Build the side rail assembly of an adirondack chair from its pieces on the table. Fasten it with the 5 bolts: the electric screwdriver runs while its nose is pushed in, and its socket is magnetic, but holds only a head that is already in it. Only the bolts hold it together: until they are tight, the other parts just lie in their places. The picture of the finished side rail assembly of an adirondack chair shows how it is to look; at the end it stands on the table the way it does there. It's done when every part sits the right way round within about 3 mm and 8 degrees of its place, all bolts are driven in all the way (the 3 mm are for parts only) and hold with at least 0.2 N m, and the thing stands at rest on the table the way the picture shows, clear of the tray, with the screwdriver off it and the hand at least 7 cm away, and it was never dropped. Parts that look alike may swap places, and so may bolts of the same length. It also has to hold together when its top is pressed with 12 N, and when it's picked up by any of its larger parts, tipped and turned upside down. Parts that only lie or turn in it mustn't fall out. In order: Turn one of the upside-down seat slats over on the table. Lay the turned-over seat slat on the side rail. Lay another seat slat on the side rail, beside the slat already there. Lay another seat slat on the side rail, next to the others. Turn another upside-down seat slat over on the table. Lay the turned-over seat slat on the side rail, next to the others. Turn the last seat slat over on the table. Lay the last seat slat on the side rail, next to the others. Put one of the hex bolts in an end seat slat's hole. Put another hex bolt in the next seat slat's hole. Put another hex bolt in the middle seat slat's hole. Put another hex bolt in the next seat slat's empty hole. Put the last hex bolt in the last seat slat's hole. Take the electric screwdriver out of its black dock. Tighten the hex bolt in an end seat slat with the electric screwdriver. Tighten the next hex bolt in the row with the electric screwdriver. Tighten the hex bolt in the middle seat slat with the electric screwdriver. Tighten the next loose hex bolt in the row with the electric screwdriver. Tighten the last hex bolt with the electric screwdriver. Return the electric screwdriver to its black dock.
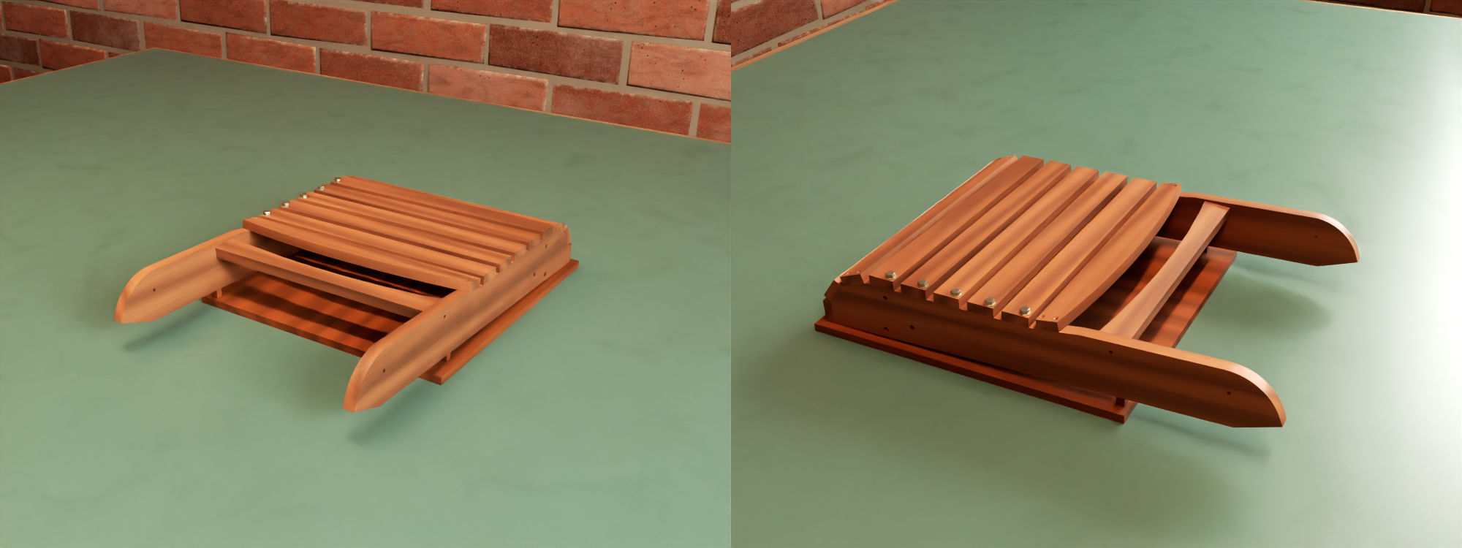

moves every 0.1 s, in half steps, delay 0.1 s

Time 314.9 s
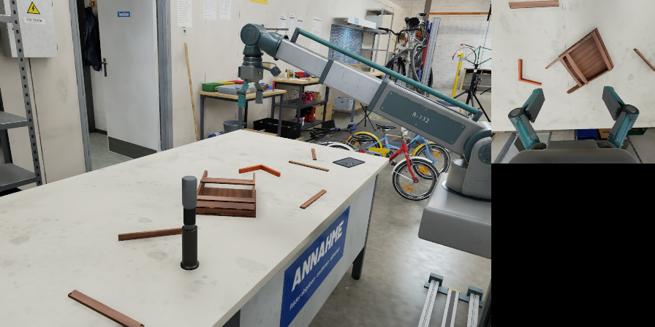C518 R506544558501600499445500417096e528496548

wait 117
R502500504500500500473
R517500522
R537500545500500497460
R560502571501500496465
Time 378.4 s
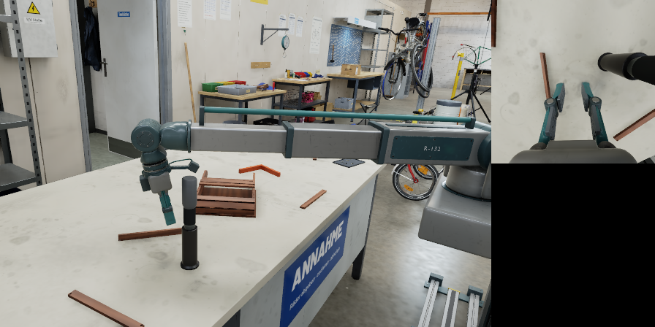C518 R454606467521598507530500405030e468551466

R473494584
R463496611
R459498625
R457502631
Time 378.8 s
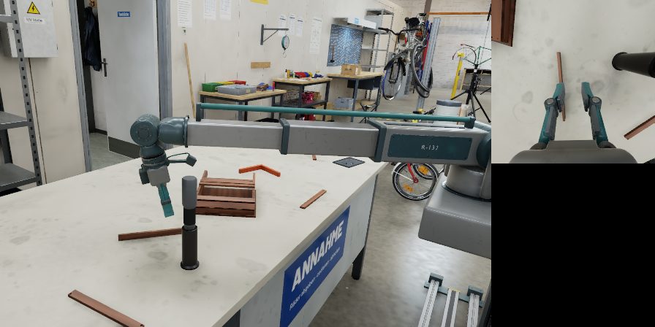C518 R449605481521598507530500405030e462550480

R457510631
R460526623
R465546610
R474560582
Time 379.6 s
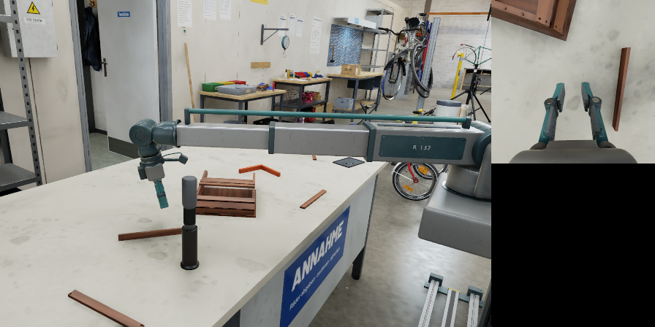C518 R440617510521598506530500405030e454562504

hold
hold
hold
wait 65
R500498493500500500494
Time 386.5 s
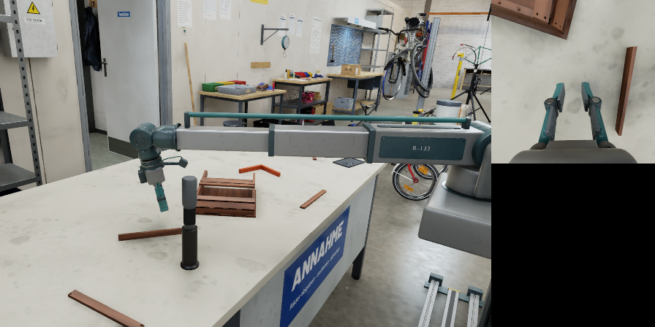C518 R440618510521598507530500405030e454562504

R501492481499500504500
R502488455499500509487
R504490425496500517500
R504496400492500521500
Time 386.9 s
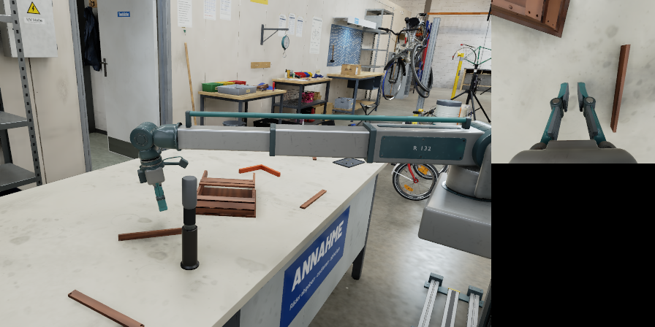C518 R440617504517598506530500405016e456561499

R504498390491500523500
R503500395492500521500
R503504409493500517500
R502512431495500514503
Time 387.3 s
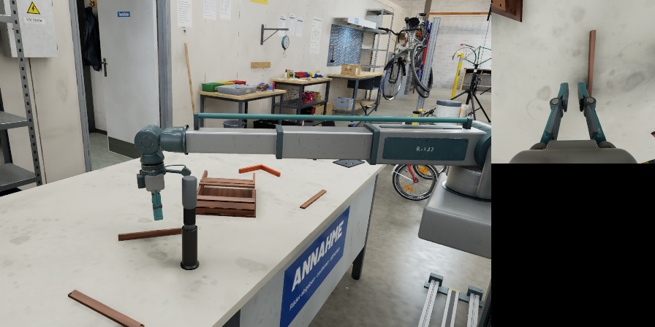C518 R441617487505600502530500405016e464560486

R500524458497500508503
R501530478498500503503
R499530492499500502503
R500524497500500500496
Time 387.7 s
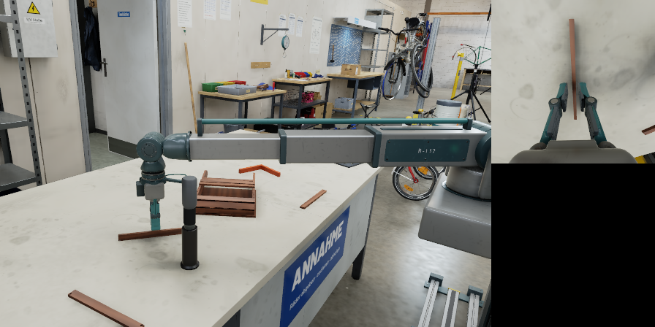C518 R441621482501600500530500405020e466562482

R501518498
R501514498
R503508495
R503504492
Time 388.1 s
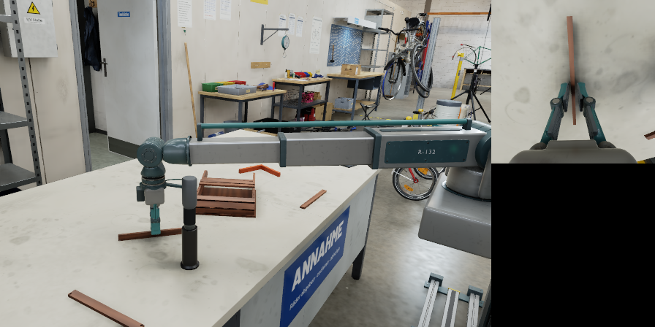C518 R441624481501600501530500405015e466566481

R504500491
R504500488
R504498488
R505498489
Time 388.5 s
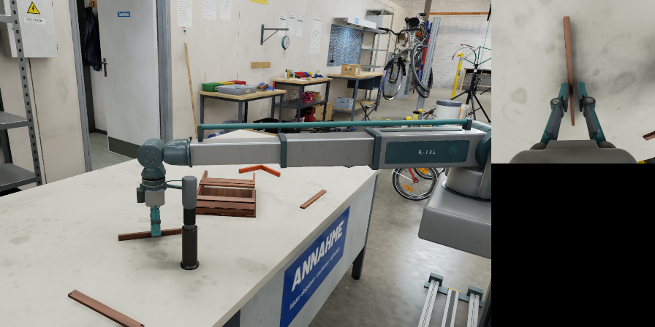C518 R441624479501600501530500405015e466566479

R503500492
R501500496500500500504
hold
hold
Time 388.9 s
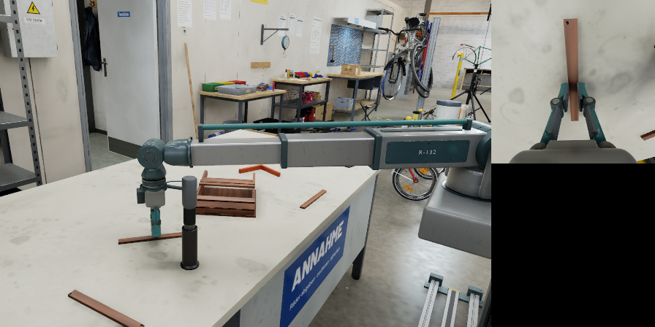C518 R442624478501600501530500405020e467566479

R500500500
R500500500500500500511
R500502500
hold
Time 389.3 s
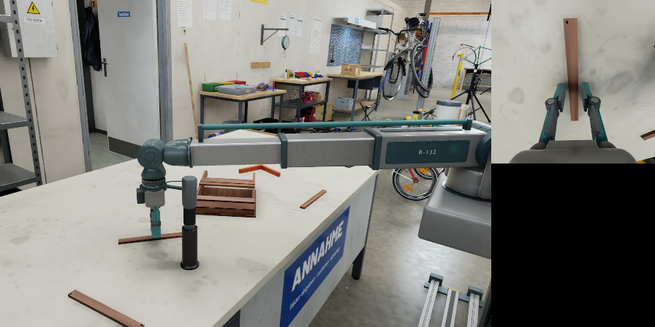C518 R442624478501600501530500405030e467566479

hold
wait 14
R500506500
R500512500500502500500
R500516500
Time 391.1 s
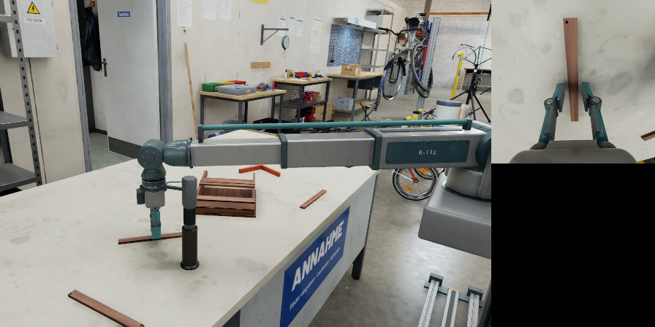C518 R442625478501600501530500405030e467567479

R500514500
hold
hold
R500500500500500500496
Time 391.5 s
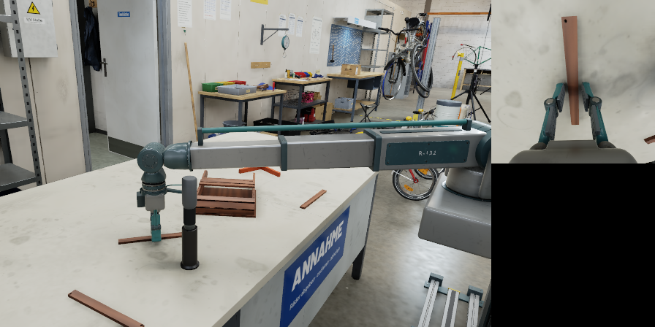C518 R442626478501600501529500404030e467568479

hold
R500500500500500500493
hold
R500500500500500500492
hold
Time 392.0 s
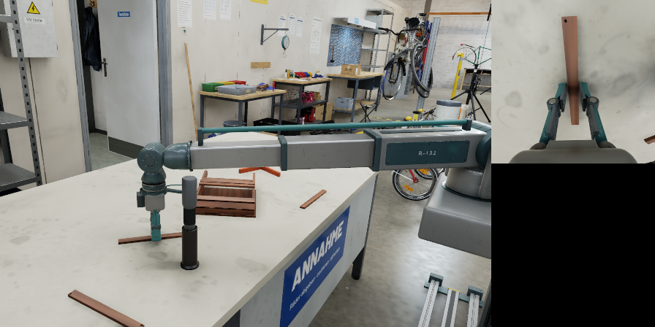C518 R442626478501600501529500404021e467568479

hold
hold
R500500500500500500496
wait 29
R502496501
R502474504
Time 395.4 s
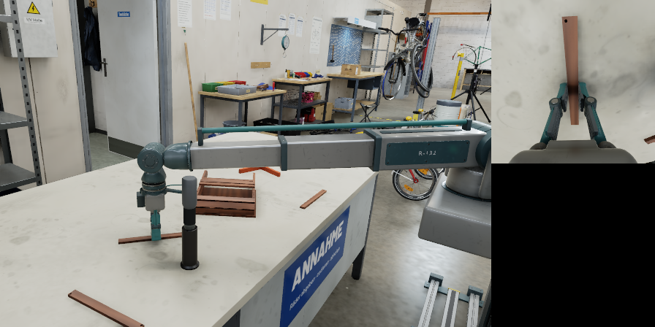C518 R442626478501600501529500404018e467568479

R506448509500502500500
R520424534502504501500
R538416561504508501500
R555422588506512502500
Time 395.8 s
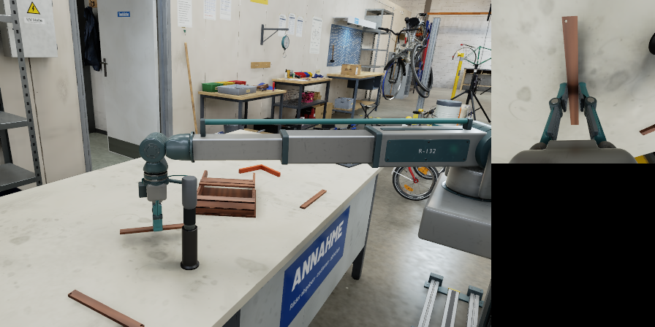C518 R444616483501600501528501404018e470559482

R567440606509514501500
R573460615509516501500
R577478620509518501500
R579490621509518501500
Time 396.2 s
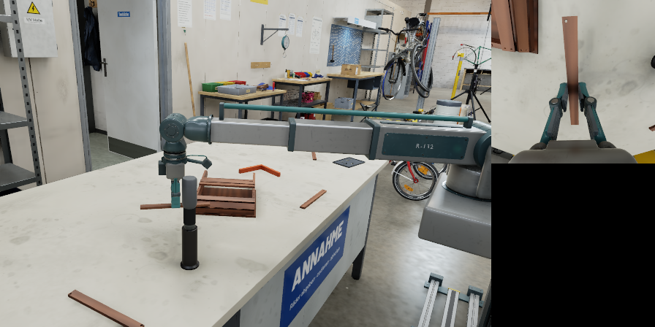C518 R456608501500600506519506402018e482552496

R579496621510516502500
R579498624512516501500
R579500624512516501500
R579500624510516500500
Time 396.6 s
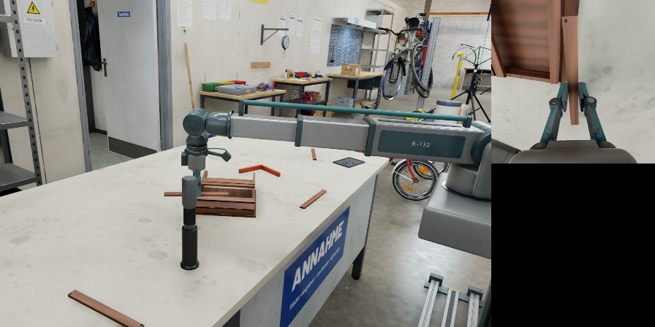C518 R469607521500599511510511401018e495552511

R579500624510516500500
R577500620510516500500
R570502613507514500500
R559506593507512500500
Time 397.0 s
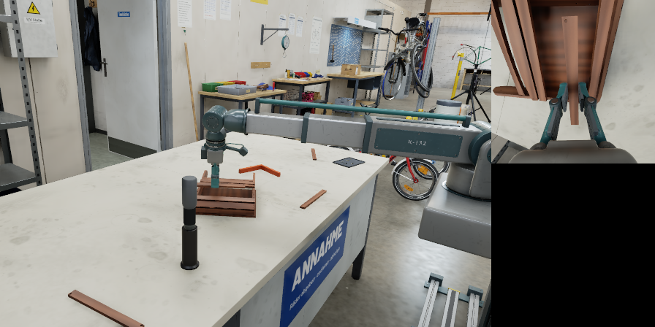C518 R481608538501599516502516401018e504552522

R545512571
R528524544
R514532522
R506528509
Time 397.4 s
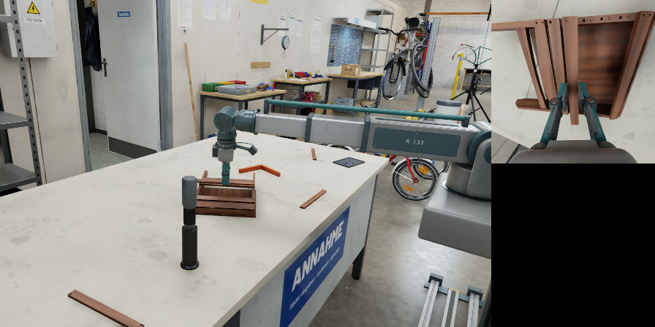C518 R488611550502598518497518402018e512555532

hold
hold
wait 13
R500502500
R501506498
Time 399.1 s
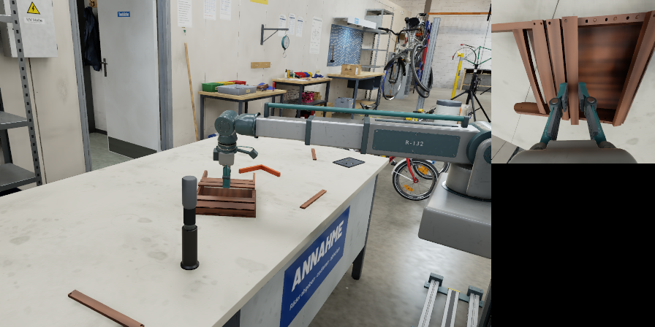C518 R488613550502598518497518402018e512557532

R501508498
R501508498
R500506500
R500506500
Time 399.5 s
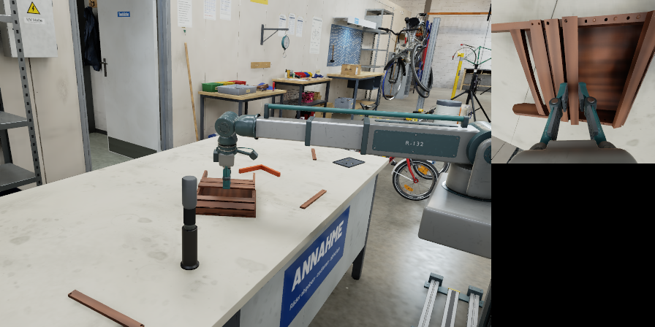C518 R488614550502598518497518402018e512558532

hold
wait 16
R500500500500500500515
R500500500500500500506
hold
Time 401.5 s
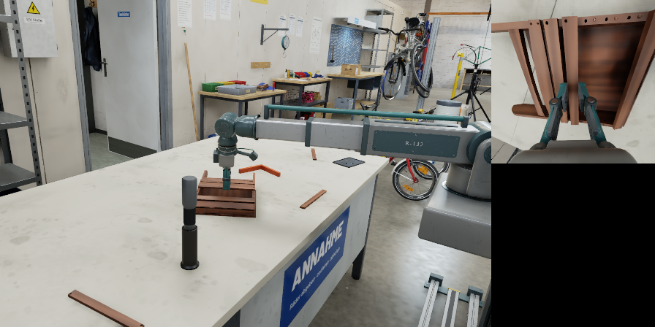C518 R488614550502598518497518402018e512558532

hold
hold
hold
hold
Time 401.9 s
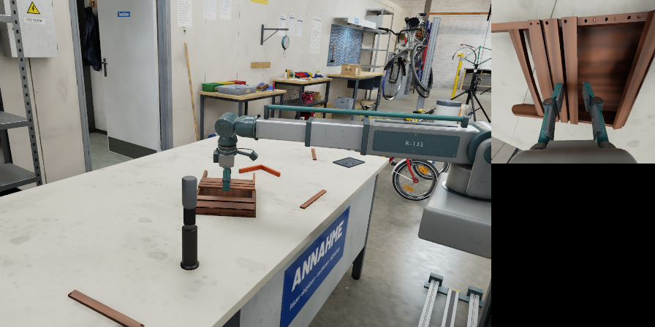C518 R488614550502598518497518402033e512558532

hold
hold
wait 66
R500498500
R503482500
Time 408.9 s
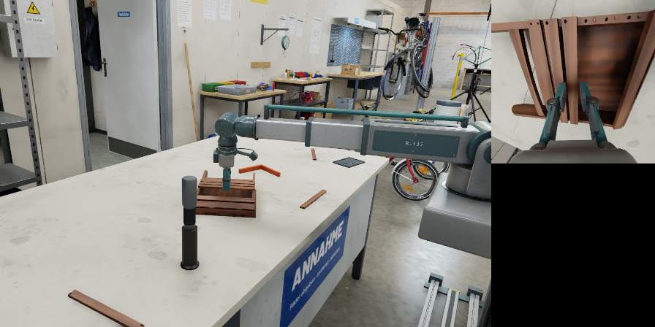C518 R488614550502598518497518402024e512558532

R512466501498496499503
R540458506497486498500
R570460512495474494505
R600470514493464493500
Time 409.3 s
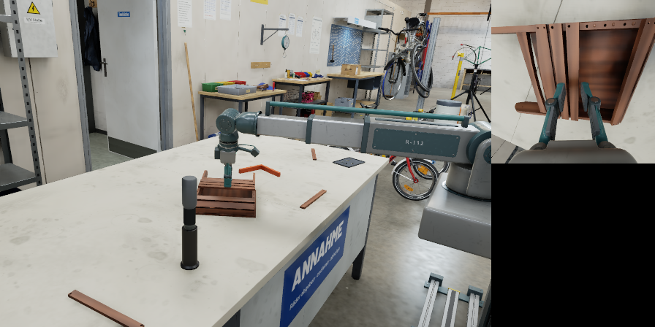C518 R492609551502598517502517402029e517553533

R619482515491458491500
R628490517491454491500
R631496516491452491500
R631498519491452491500
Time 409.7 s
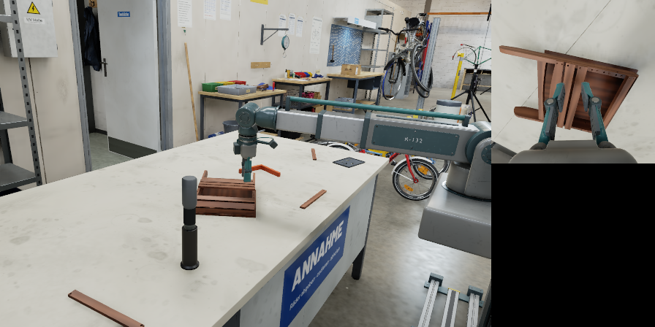C518 R511606553502599513526512404029e536551537

R631500519490452493500
R633500520489452495500
R634500518491452496500
R634500518491452496500
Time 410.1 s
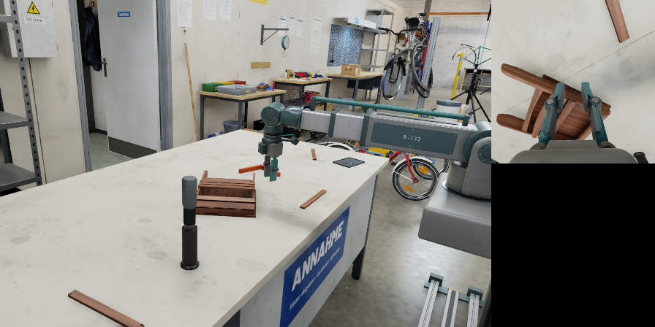C518 R533606556503600508552505415029e557551541

R634502518491452499500
R633510520491454499500
R631518519493456500500
R616534516493462500500
